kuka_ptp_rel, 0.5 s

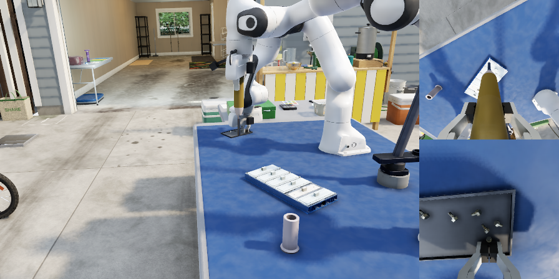R joints -23 28 -13 138 24 15 8, 426 -664 776, 0 0 -100, -91 -42 0, 2. L joints 27 22 21 86 -8 73 24, 542 -106 1119, 1 -1 -100, -42 -91 0, 35. Camera 710 1047 1322, -5 -94 -33, -100 6 -3

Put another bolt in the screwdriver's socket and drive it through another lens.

R: GRIP(4.3)
L: GRIP(24.6)
